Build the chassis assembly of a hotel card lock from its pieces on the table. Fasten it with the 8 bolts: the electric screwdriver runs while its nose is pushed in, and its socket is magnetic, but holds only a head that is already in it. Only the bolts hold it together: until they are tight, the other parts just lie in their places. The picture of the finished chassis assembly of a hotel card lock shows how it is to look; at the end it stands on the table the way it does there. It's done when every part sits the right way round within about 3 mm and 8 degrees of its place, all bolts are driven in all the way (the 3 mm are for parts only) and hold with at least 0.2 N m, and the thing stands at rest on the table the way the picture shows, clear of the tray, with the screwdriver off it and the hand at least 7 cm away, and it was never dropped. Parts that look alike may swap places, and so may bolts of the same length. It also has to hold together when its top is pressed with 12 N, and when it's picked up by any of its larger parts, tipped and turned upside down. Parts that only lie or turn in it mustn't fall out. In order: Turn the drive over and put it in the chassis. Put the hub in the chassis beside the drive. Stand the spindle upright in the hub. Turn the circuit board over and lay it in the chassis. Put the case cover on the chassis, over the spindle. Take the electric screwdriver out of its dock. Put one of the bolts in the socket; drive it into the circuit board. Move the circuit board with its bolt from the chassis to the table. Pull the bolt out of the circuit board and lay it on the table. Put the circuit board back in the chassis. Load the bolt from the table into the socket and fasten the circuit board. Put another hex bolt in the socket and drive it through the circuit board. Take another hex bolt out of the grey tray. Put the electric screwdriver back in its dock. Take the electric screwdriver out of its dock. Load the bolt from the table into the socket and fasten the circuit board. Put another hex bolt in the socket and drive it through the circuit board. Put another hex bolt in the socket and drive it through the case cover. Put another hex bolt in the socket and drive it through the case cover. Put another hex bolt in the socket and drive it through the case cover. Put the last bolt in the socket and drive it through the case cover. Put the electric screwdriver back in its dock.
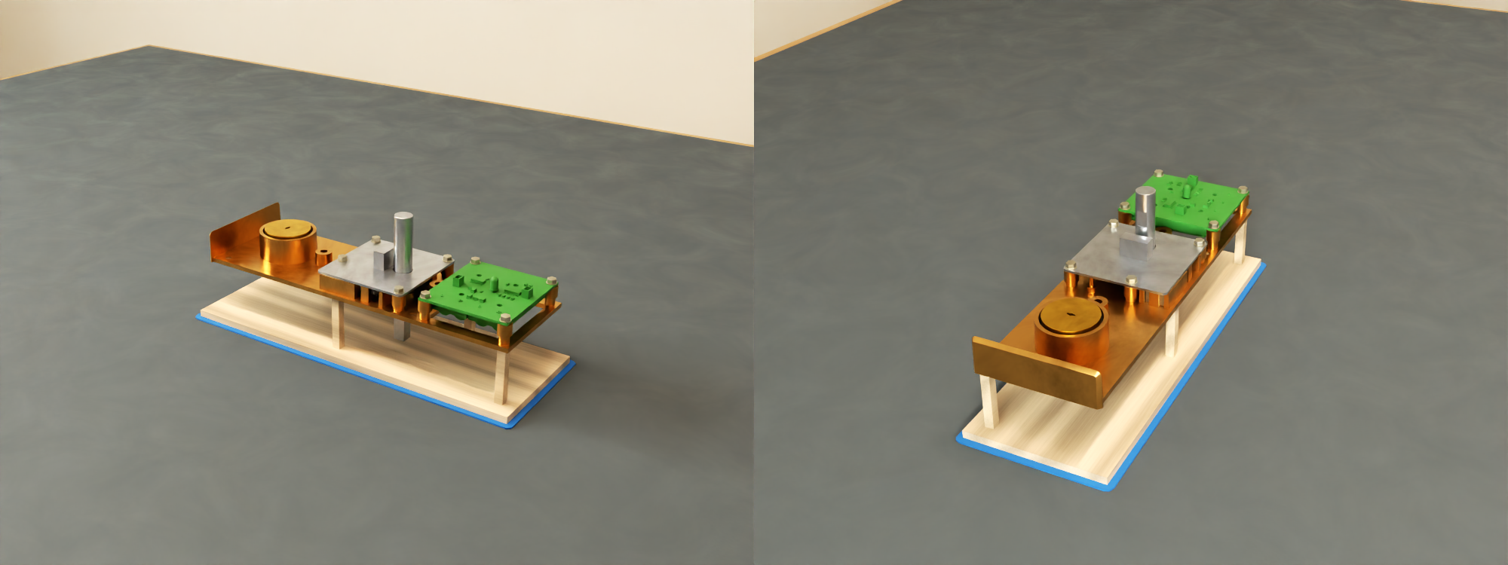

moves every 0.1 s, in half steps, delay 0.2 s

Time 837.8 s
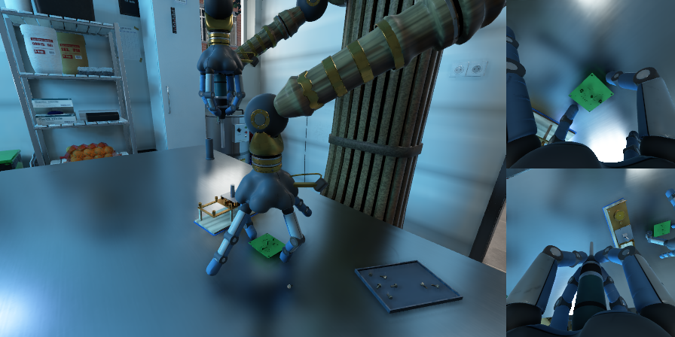C518 R475514436500600503462503407026t500478676i523500675m501524676r477500676e467477533 L509581363504600503566499425084t500552679i646500658m500449678r357500660e592454339

Rt499520487
Rt499520487
Rt499520487
Rt499520487
Rt499520488 Lm500499501
Rt499520488
Rt499520487 Lt500496500m500504500r497500497
Rt499520487 Lt500490500m500509500
Rt499520487 Lt500498500m500502500r497500497
Rt499520487 Lt500498499i497500503m500505499r499500499
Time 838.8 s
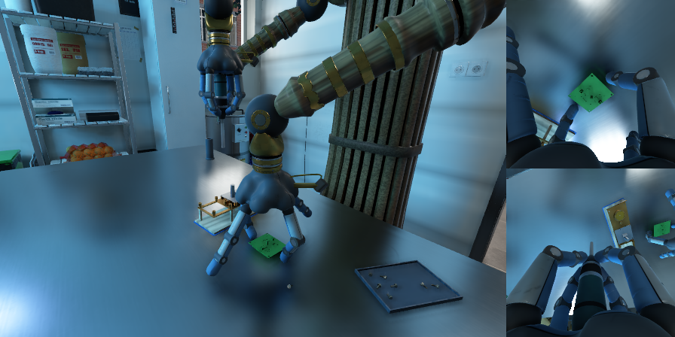C518 R475514437500600503462503407026t500478676i523500675m501524676r477500676e467477533 L509581363504600503566499425080t500550679i646500658m500450679r357500661e592454339

Rt499520487r534502476 Lt500498499i495500504m500505499r501500500
Rt499520487 Li495500504r501500501
Rt499520487 Li496500503
Rt499520487 Li494500504r499500499
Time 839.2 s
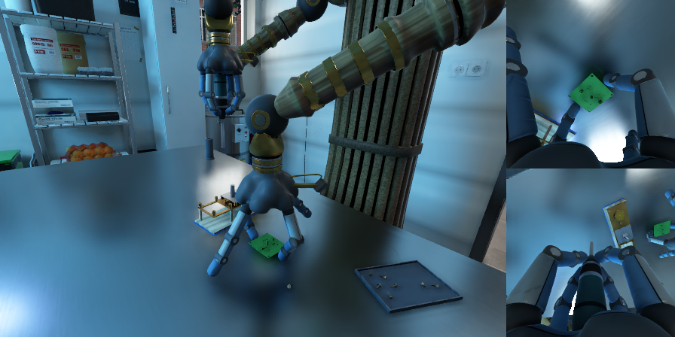C518 R475514436500600503462503407026t500478676i523500675m501524676r477500676e467477533 L509581363504600503566499425069t500545678i642500661m500456678r361500664e592454339

Rt499520487 Lt500499500i494500504m500502500
Rt499520487
Rt499520487 Li498500502r502500501
Rt499520487 Lt500498500r503500502
